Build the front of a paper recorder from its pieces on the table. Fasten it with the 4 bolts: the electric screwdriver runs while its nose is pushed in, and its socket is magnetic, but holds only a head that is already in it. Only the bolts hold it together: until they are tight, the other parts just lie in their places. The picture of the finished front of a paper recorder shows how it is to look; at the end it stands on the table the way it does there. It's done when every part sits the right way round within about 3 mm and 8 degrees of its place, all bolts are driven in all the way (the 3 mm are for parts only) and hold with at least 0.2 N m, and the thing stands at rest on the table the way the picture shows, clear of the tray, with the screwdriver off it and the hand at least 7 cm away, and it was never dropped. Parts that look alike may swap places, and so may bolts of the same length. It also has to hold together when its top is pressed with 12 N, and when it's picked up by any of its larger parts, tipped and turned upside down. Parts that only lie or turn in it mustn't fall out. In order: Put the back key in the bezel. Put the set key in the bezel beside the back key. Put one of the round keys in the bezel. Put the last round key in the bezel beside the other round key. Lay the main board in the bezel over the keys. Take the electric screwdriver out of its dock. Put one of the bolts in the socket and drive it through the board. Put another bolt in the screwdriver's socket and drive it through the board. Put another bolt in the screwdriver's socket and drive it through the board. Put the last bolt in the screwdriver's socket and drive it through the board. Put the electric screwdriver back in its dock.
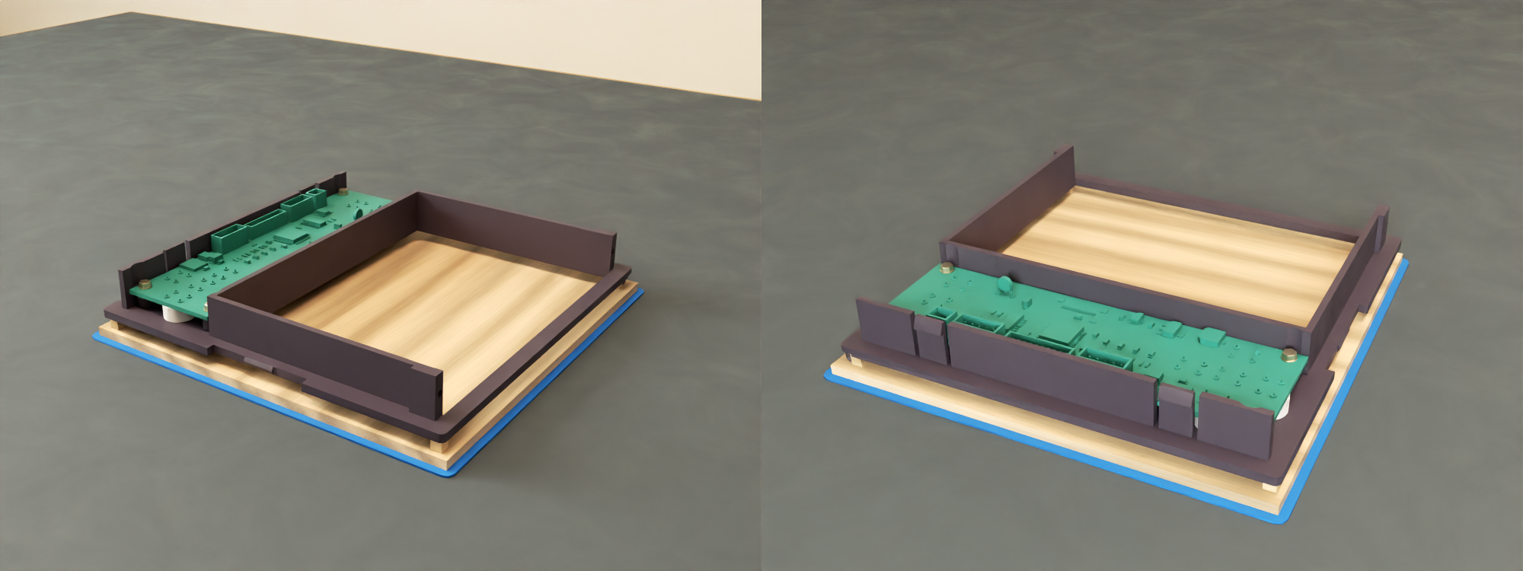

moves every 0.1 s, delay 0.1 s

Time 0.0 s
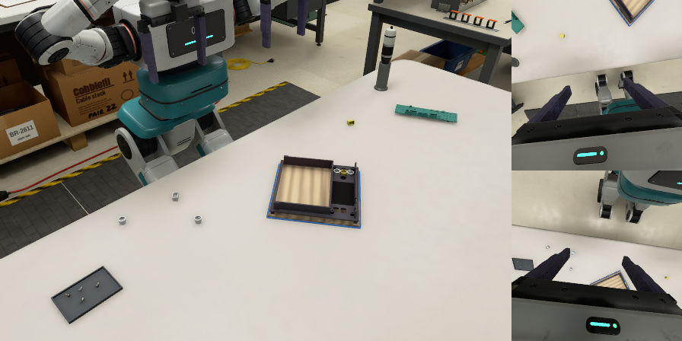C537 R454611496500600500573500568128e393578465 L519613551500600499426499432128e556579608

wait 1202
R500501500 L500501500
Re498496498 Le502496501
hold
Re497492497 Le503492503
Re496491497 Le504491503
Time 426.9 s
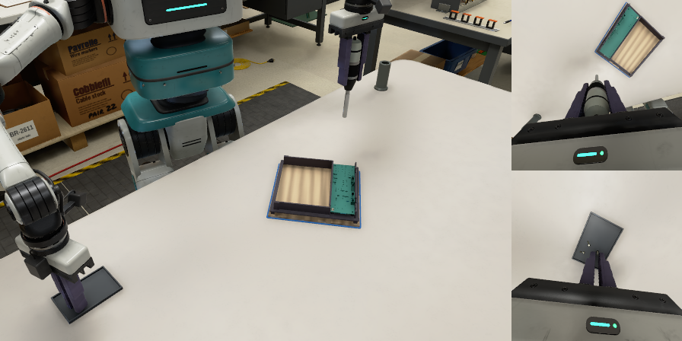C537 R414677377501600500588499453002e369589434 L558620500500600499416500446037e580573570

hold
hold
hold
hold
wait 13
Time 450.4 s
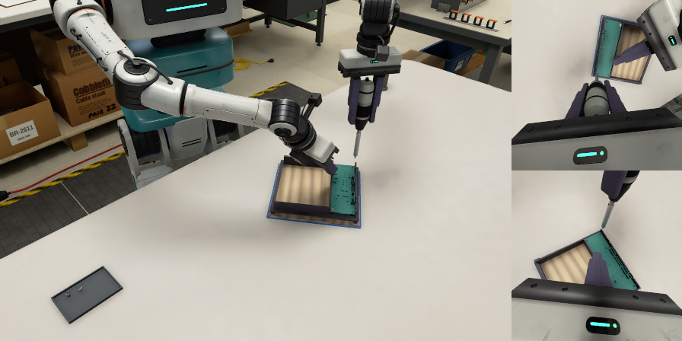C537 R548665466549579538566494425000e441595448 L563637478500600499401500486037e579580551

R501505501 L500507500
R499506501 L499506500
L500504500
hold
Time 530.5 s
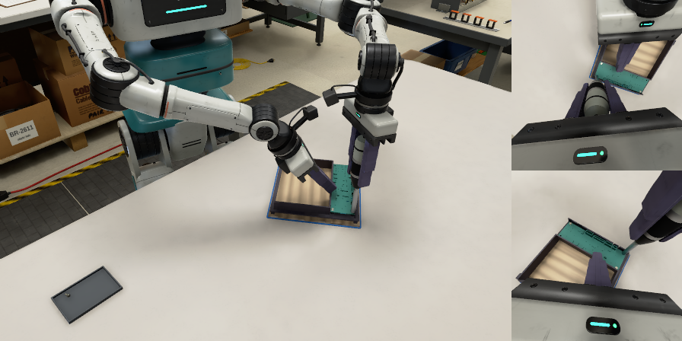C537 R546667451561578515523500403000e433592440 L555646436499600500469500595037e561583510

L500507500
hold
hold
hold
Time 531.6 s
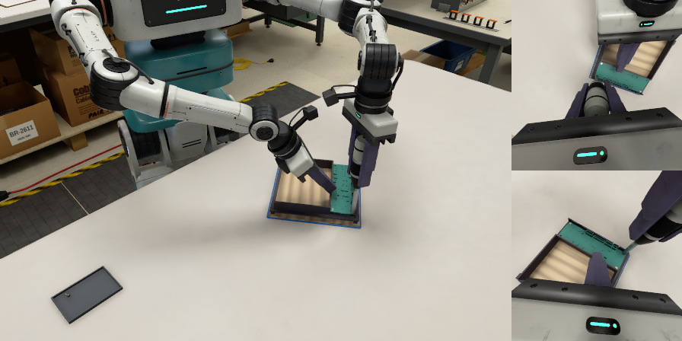C537 R546667451561578515523500403000e433592440 L555646436499600500469500595037e561583510

L500502500
L500501500
L500503499
L500506499
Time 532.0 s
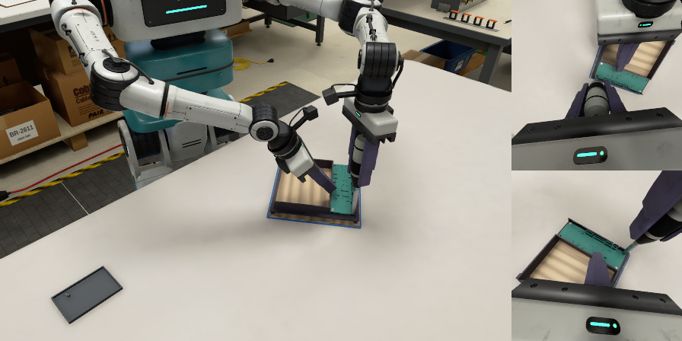C537 R546667451561578515523500403000e433592440 L555645436499600500469500595037e561583510

L500507499
L500507500
L500507500
hold
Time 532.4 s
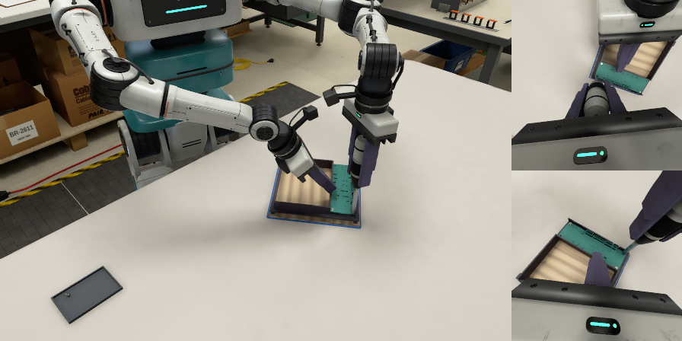C537 R546667451561578515523500403000e433592440 L555646436499600500469500595037e561583510

hold
hold
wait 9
L499504500
L499501499500500499500
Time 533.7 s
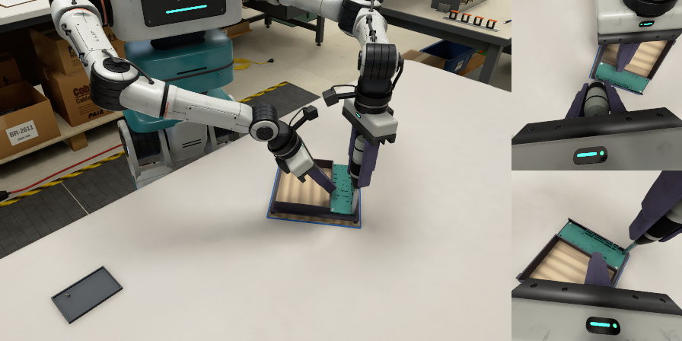C537 R546667451561578515523500403000e433592440 L555646436499600500469500595037e561583510

L498500499
L498499499499500499500
L498498500499500499500
L499496500
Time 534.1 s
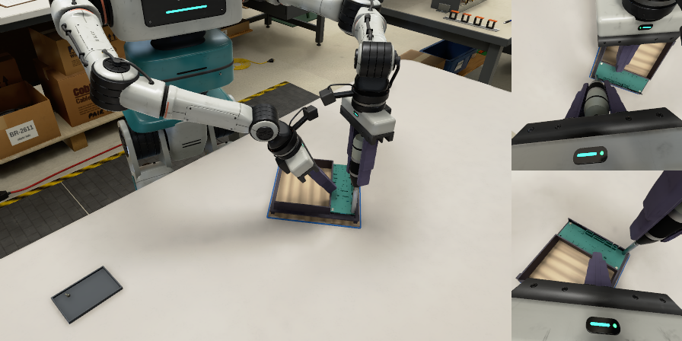C537 R546667451561578515523501403000e433591440 L554645436502600499469501595037e561583510

L500495500
L500494500
L500494500
L501495500
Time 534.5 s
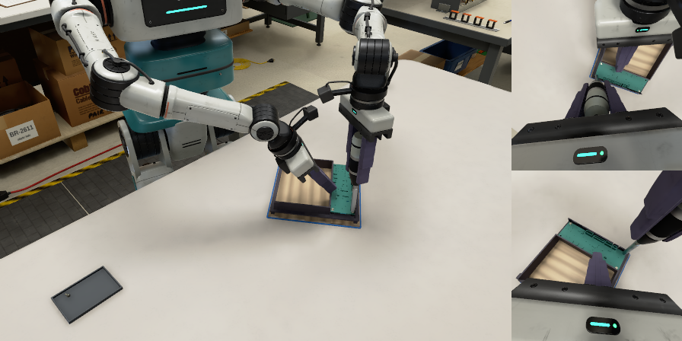C537 R546667451561578515523501403000e433591440 L553644436501600499469502595037e562582511

L500495500
hold
hold
L501500499
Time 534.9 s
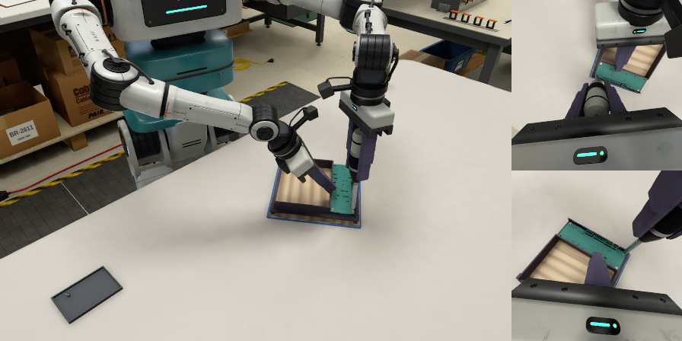C537 R546667451561578515523501403000e433591440 L553642436501600499469501595037e562582511

hold
hold
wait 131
R500504500 L501498500
R500496500 L501490500500500501500
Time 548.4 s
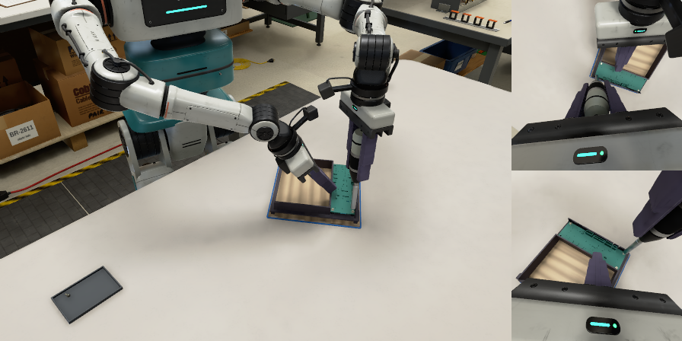C537 R546667451561578515523501403000e433591440 L554642436501600499469501595037e562582510

R499486499500500501500 L501480502500499502500
R494475497501501502500 L501473509500496502500
R485473493502502504500 L500472519500492502500
R472483486503504508500 L497479532501486501500
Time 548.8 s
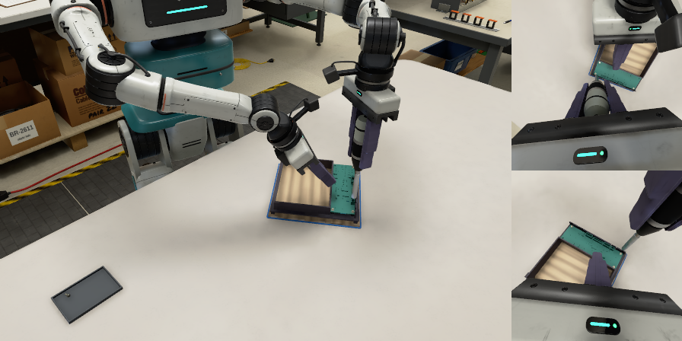C537 R544660450559579515522502402000e432587439 L554634439499600499465501594037e563579512

R461496480504505511514 L494487542501481501500e522498533
R455502478504505512509e477489489 L493491546500479501500
R453502479505506513500 L494491548501478501500e518500539
R453501479505506513500e479489492 L493490548501478501500
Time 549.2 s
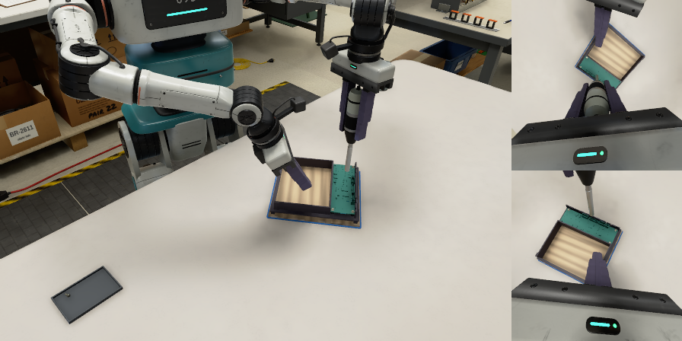C537 R527657442547587515513510401000e423582434 L552628456499600498440501580037e572577526

R452506480505506513513 L492494549501478501500e513502537
R454503480505506513500 L492493549501479501500
R455499480505506513500 L492489549501479501500
R454501480504505513500 L492490549501479501500
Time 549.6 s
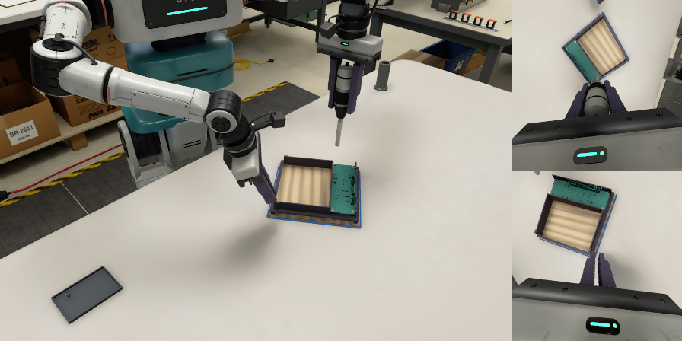C537 R506659433532593519501519402008e413578430 L549624477499600497418501557037e578578543

R453502478504505513507 L492492546501479501500
R453502477504506513500 L493492540501481501500
R453502478503506513500 L494493534501484501500
R454502479502506513500e490492499 L496495525501488500500
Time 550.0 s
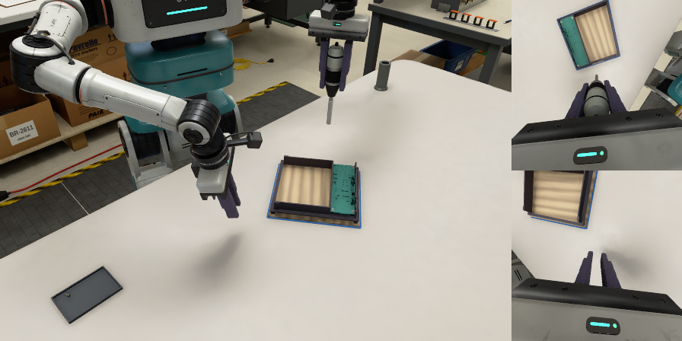C537 R486660423516596522488524404020e406576429 L546621496499600497405500530037e580576560

R455501478502506513506 L498497516501493500500e499495514
R454502477501507514500 L499499508501497501500
R454504478500507514500
R455501478499506513500 L500498499
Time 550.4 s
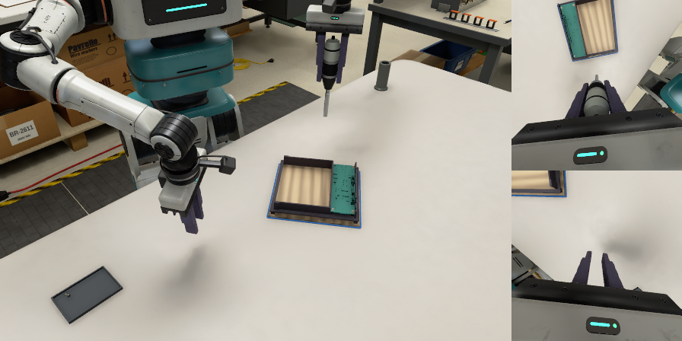C537 R465661414499597524474523406026e401574429 L545620502499600498402499521037e580575567

R454500478499506513506
R455500478499506514500
R455501478499506514500
R454501478500506513500
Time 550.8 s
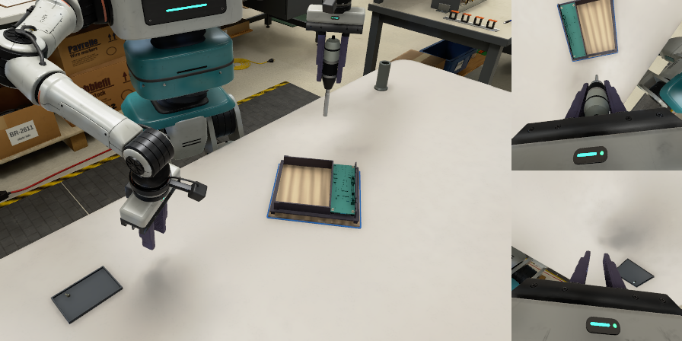C537 R445661404482595524461515409032e398573428 L545620502499600498402499521037e580575567

R453500478500506513508
R453500478499506514500
R455500479499506513500
R457504480499505511500
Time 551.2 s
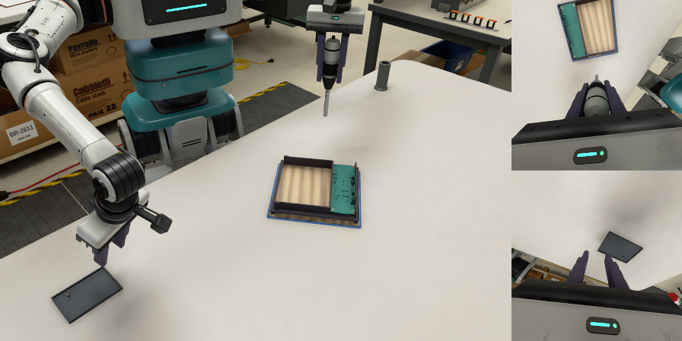C537 R424661395466590526450506414040e398575428 L545620502499600498402499521037e580575567

R460508481499504509500
R467512483499502506500
R473515486
R481513490
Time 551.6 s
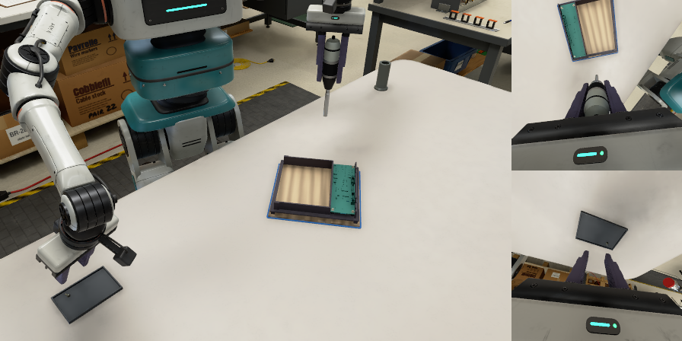C537 R408665387458586528445500416040e400580429 L545620502499600498402499521037e580575567

R487509493
hold
R499501499
hold
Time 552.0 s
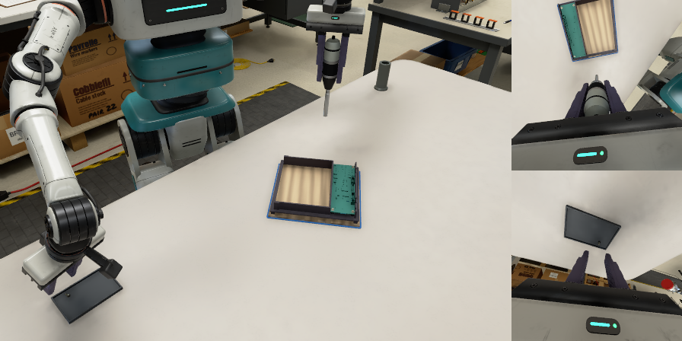C537 R404668385458586528446500416040e400584429 L545620502499600498402499521037e580575567

hold
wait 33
R500503500500500500470
R500510500500499500500
R500514500500498500500
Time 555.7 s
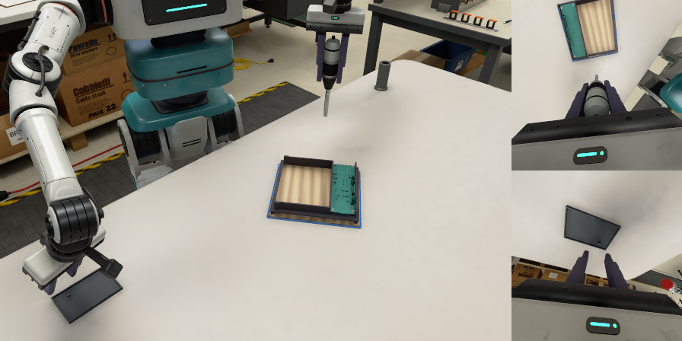C537 R404669384457586527446500416040e401585429 L545620502499600498402499521037e580575567

R499514500500497500500
R499511499
R499509499
R500505499500500500500
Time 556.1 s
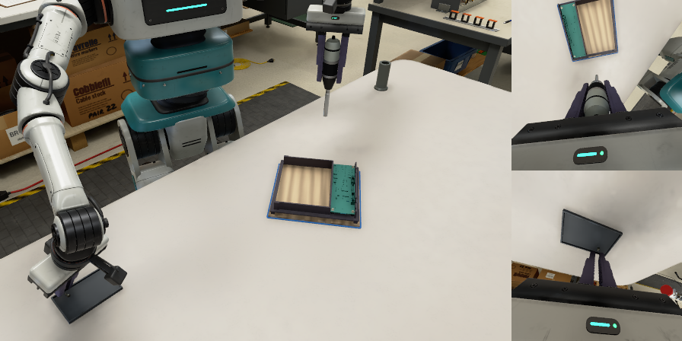C537 R403675384457586526448500414009e402588430 L545620502499600498402499521037e580575567

R501502500
hold
hold
R499500500
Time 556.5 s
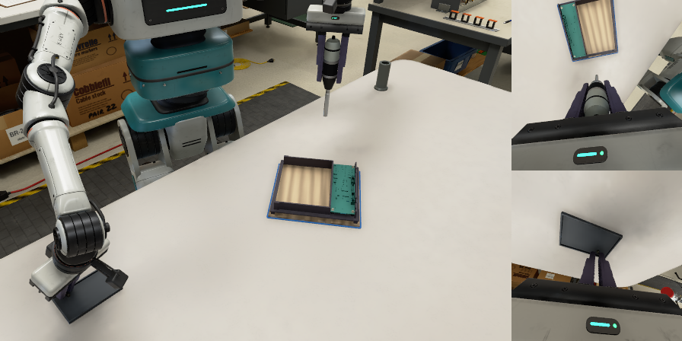C537 R404676384457586526448500414009e404589430 L545620502499600498402499521037e580575567

hold
hold
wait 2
R500500499
R500501499500500500503
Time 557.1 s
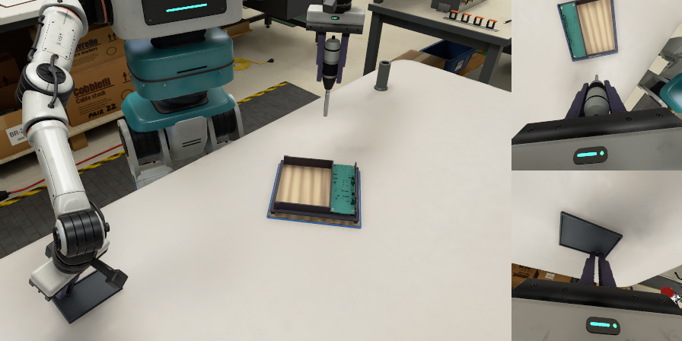C537 R403676384457586526448500414009e404589430 L545620502499600498402499521037e580575567

R500501500500500500503
R500500500500500500503
R500500500500500500503
R500500500500500500495
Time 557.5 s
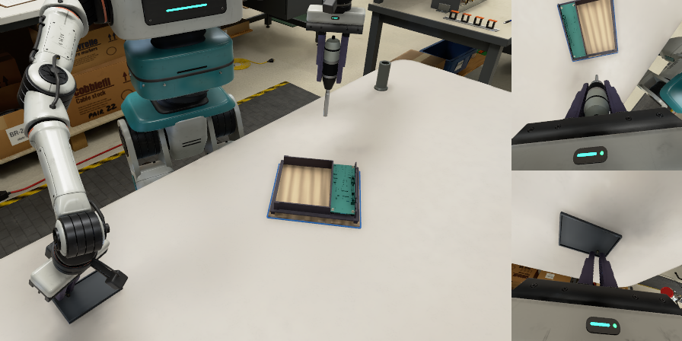C537 R403676384457586526448500414012e404590431 L545620502499600498402499521037e580575567

hold
hold
hold
R501501499499500498500
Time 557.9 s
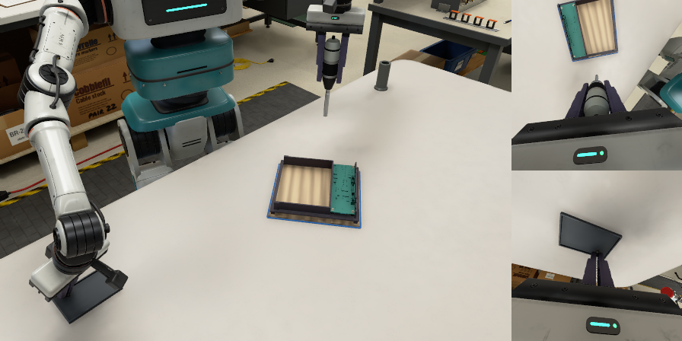C537 R403676384456586526448500414004e404590431 L545620502499600498402499521037e580575567

R502501498497500494500
R504501497495500491500
R505501497494500490500
R506501497493500489500
